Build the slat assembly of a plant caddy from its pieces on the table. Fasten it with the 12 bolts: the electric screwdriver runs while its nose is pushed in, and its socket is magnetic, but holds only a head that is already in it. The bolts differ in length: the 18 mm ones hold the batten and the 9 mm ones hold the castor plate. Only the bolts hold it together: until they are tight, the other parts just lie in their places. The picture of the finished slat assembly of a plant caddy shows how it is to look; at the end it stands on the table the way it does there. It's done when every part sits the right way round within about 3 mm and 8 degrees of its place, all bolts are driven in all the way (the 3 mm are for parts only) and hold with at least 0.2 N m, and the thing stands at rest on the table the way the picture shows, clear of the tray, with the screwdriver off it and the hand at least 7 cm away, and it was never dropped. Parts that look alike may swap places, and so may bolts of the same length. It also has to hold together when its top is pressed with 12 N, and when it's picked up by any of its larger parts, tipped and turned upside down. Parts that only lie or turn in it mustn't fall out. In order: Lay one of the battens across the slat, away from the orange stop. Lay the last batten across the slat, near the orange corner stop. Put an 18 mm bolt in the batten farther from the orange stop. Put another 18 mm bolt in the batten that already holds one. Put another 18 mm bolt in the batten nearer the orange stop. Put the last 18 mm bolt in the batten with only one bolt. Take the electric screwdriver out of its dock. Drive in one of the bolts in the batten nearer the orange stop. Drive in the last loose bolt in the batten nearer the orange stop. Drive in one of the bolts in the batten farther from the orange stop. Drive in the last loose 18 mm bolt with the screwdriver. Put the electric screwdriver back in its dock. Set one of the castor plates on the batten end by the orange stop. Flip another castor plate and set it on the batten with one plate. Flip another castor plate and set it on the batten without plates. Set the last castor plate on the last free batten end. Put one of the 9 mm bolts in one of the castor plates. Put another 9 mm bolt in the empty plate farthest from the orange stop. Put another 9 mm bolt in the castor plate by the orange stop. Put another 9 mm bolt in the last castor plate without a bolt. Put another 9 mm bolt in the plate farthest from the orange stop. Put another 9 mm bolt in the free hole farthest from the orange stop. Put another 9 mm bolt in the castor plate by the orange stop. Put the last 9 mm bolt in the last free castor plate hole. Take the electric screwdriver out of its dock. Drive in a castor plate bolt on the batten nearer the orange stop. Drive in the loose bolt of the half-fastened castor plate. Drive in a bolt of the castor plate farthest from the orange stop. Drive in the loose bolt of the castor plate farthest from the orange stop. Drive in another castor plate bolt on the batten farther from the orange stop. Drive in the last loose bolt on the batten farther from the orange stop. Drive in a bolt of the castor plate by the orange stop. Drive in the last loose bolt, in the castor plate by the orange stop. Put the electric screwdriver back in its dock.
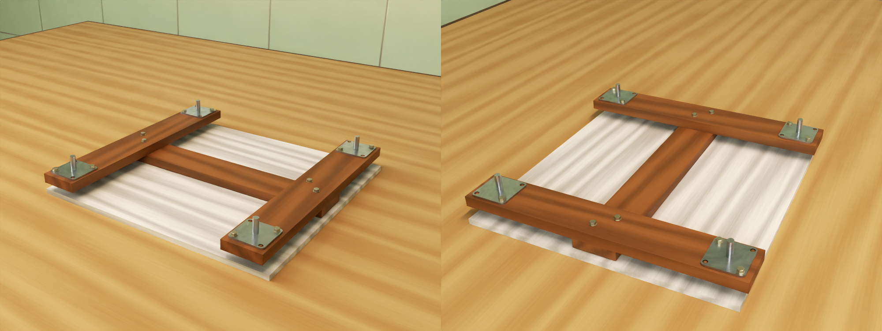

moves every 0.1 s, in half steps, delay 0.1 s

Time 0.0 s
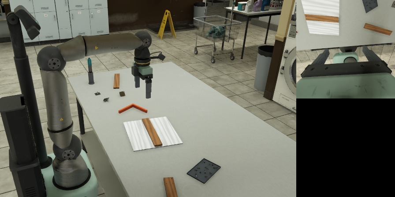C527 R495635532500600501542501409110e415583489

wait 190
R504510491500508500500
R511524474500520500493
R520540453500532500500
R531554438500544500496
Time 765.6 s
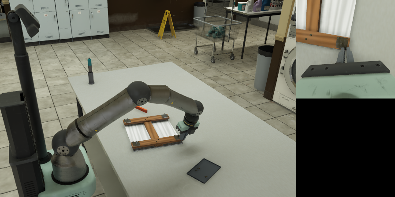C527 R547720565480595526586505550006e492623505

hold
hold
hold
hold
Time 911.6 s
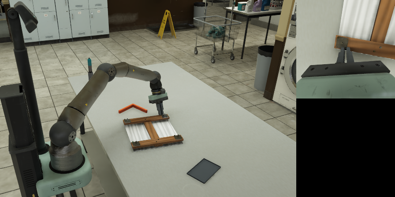C527 R521720629520594474414504450006e447634588

hold
R500504500500498500514
R500504500500498500505
R499504498500500500500
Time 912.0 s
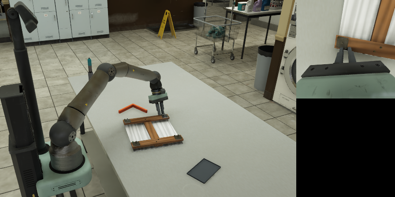C527 R521720629520594474414504449020e447634588

hold
R500490500500498500500
R496466502501494502500
R481442508502486504503
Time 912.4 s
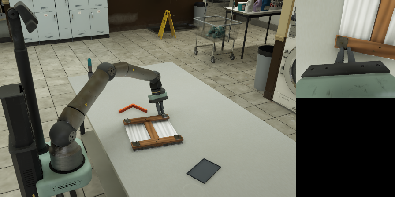C527 R520718630520595474415504448011e447633587

R463426515504476507500
R443430528505470509506
R427446537506468506500
R413460541506468506505
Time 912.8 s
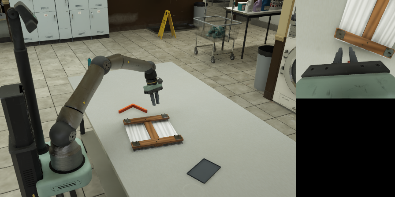C527 R508702635520597483428502430020e439620582

R411464541506470506500
R412464540504470507506
R414462539505470509500
R414462539505470509506
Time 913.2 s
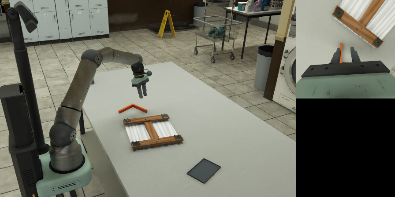C527 R491695643518598490445502417031e431614579

R412462542504470507500
R409460546504470507506
R410458543503470510500
R412456542503470510506
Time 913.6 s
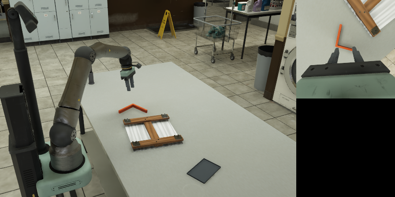C527 R468685654513599497468502405043e423608576

R415458540502470508500
R415460540500470509505
R414460543500470509500
R416462542500470509506
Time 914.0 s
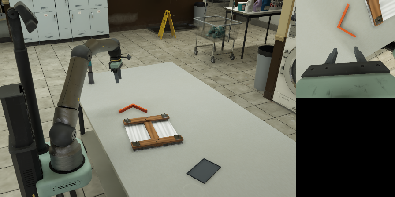C527 R451676662508600500488501401054e420608576

R420466540500472509500
R430470535500476509503
R443476528501480506500
R458480520500486504500
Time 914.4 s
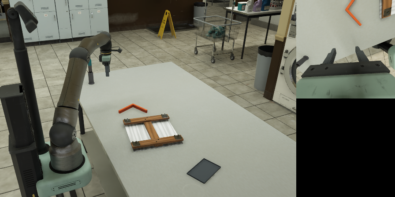C527 R433668671501600502510502401063e416612582

R471486513499490503500
R485494506
R494498501501498502500
R500500500501500502504
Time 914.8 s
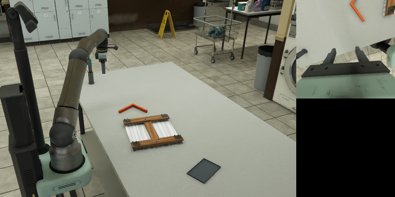C527 R429666673500600501515501401063e415614583

R502500499500500500500
R500500500500500500497
hold
hold
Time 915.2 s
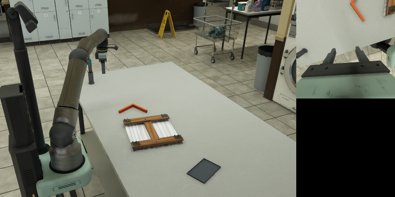C527 R429666673499600502515502401064e416614583

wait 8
B500501500
B500506500
B499516500
B499526500
B500536499
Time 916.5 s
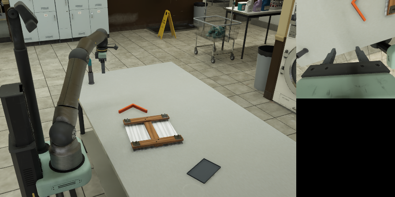C527 R427666677499600502515502401064e413614589

B499544499
B499551500
B499556500
B499561499
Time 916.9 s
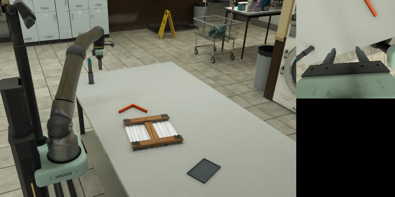C527 R419666696499600502515502401064e404614609

B499564499
B498566499
B499566499
B499565499
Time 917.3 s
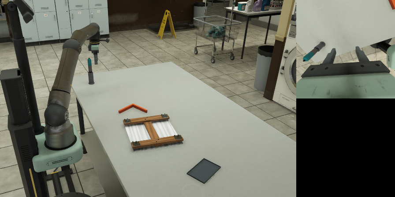C527 R408666718499600502515502401064e395614629

B498562499
B499558500
B499552500
B498545499
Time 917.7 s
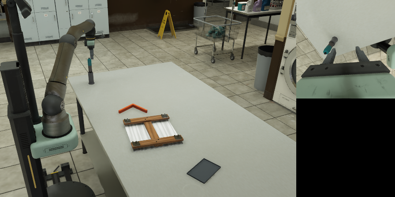C527 R396666747499600502514502401064e381614659

R499498498 B499537499
B500529500
B500520500
B500509500
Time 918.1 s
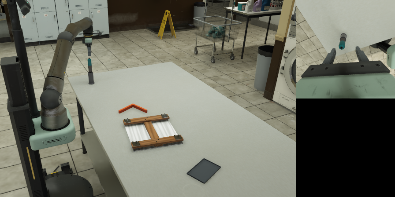C527 R390666760499600501514502401064e376614670

hold
hold
hold
hold
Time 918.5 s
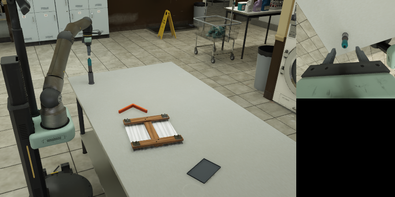C527 R389666761499600502514502401064e375614672

hold
hold
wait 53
R498506501500496500486
R495524503500486500500
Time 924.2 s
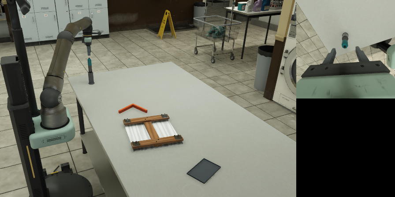C527 R389666762499600502515502401059e375614672

R491542505499482498500
R493554504499486498500
R496562502
R501564502
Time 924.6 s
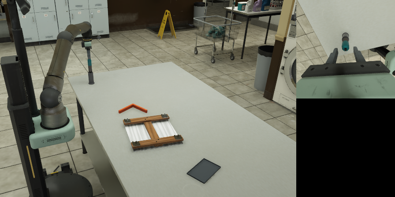C527 R387678762500600501525501403050e375615673

R501562502
R501556502
R500546500
R502532499
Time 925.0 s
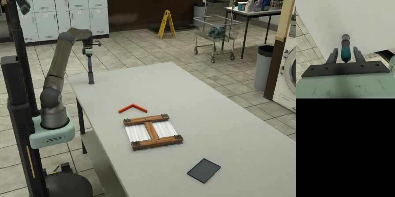C527 R388689763500600501525501403050e375616674

R502520499
R500510500
hold
hold
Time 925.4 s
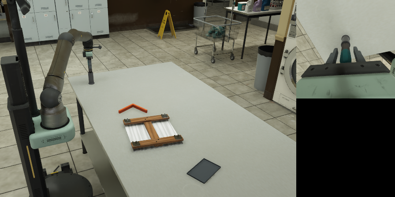C527 R388693763500600501525501403050e375617675

R500500500500500500460
R500500500500500500460
R500500500500500500460
R500500500500500500490
R500500500500500500490
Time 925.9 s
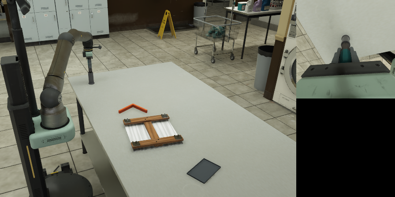C527 R388693763500600501525501403027e375617675

R500500500500500500490
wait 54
R500496500
R501474497
R501448497
R501424497
R501412502
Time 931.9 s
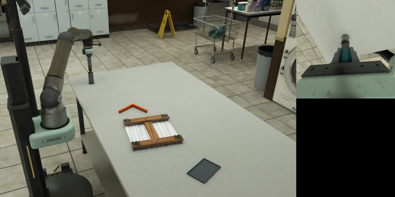C527 R388686762500600501525501403027e375616674

R501408502
R506418499
R535446477
R565478452
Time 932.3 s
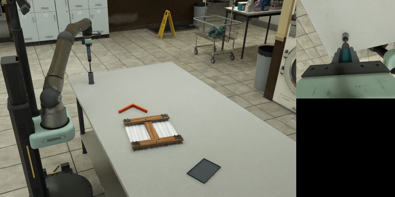C527 R389667762500600501525501403027e375615673

R582498441
R583508438
R585510439
R585506439
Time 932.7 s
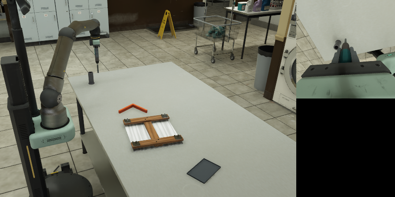C527 R410668747500600501525501403027e382605660

R584506437
R583506435
R585504434
R588504435
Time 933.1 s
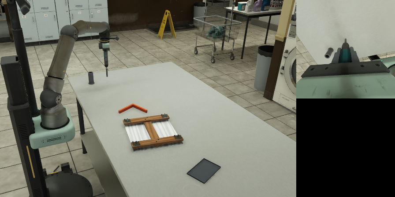C527 R426669734500600501525501403027e387601654

R589508437
R588510440
R587512438
R586514436
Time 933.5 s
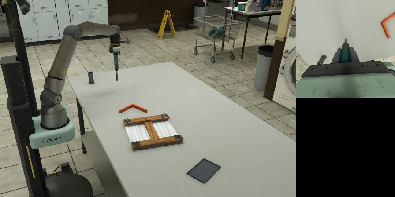C527 R449672718500600501525501403027e395600647

R586514436
R584514437
R584512440
R585512442
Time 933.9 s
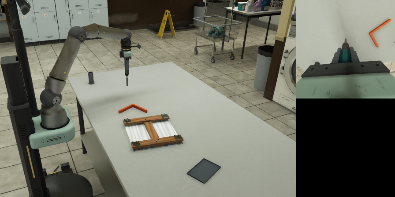C527 R465675706500600501525501403027e400600644

R585512439
R582510436
R579510440
R576508446
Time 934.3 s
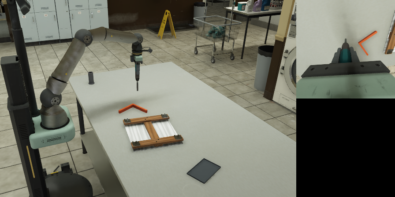C527 R484678692500600501525501403027e410604641

R562506454
R548502463
R534502475
R521502484
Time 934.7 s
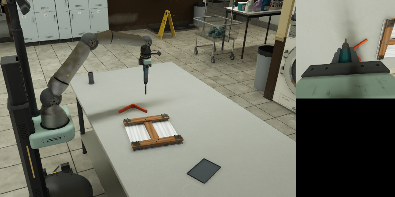C527 R498679682500600501525501403027e419609639

R510500493
hold
hold
hold
hold
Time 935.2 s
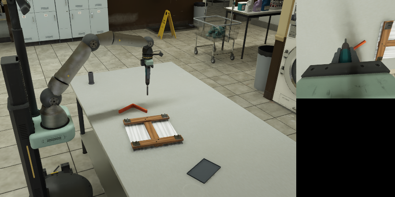C527 R499680681500600501525501403027e420610639

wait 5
B500498500
B500490500
B500477500
B501464500
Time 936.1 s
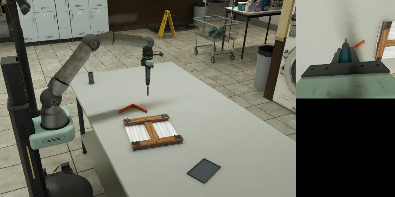C527 R501680677500600501525501403027e422610634

B501454499
B501446499
B502441500
B502440500
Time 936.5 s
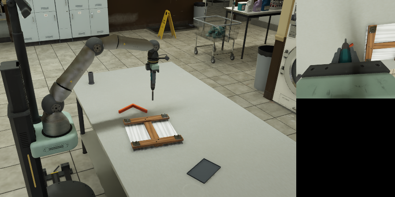C527 R511680656500600501525501403027e432609613

B501442499
B501446499
B502453500
B501463500
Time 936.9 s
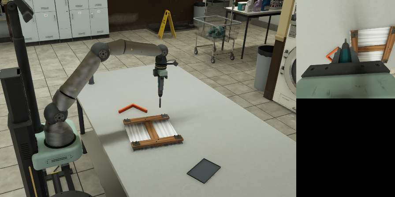C527 R520680635500600501525501403027e440610595

B500476500
B501489500
hold
hold
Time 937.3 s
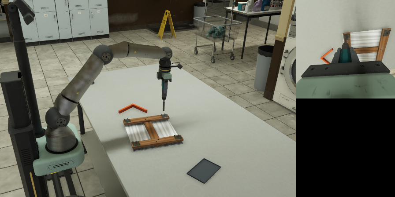C527 R524680627500600501525501403027e445609585

hold
hold
hold
hold
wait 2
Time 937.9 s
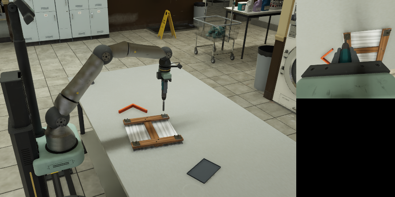C527 R524680627500600501525501403027e445610585

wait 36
R498500501
R492504502
R484510504
R488516502
R496522500
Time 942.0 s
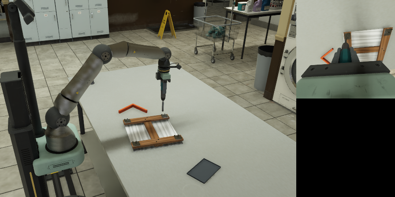C527 R522681628500600501525501403027e443608585

R499526498
R500524500
R500518500
R500516500
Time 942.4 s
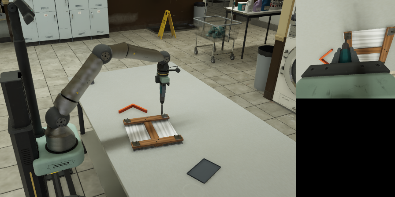C527 R522686628500600501525501403027e444609585

R500514500
hold
hold
hold
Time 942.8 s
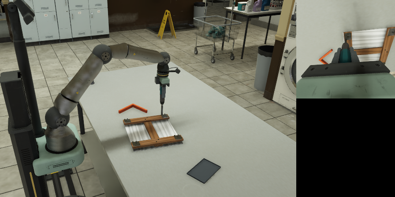C527 R522687628500600501525501403027e444609586

R500510500
hold
R500510500
R500510500
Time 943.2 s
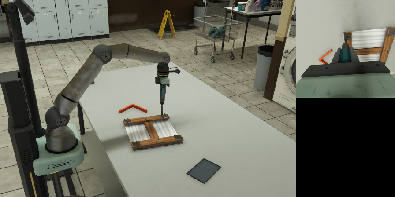C527 R522687628500600501525501403027e444609586

hold
R500510500
R500512500
hold
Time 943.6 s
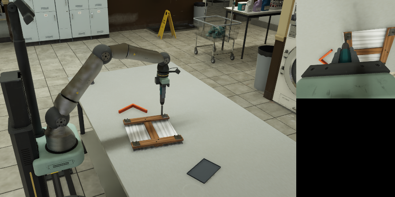C527 R522688628500600501525501403027e444609585

hold
hold
hold
hold
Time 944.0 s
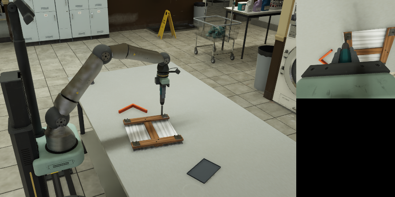C527 R522688628500600501525501403027e444609585

R500512500
hold
hold
hold
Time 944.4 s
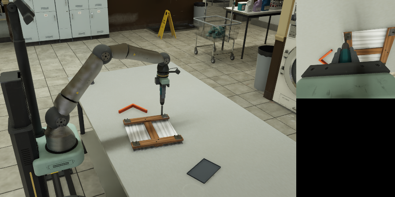C527 R522688628500600501525501403027e444609585

hold
hold
hold
R500512500
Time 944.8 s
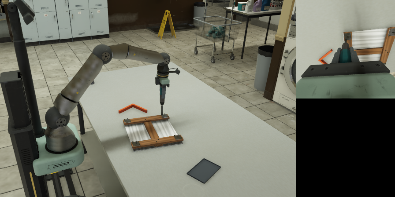C527 R522688628500600501525501403027e444609586

hold
hold
hold
hold
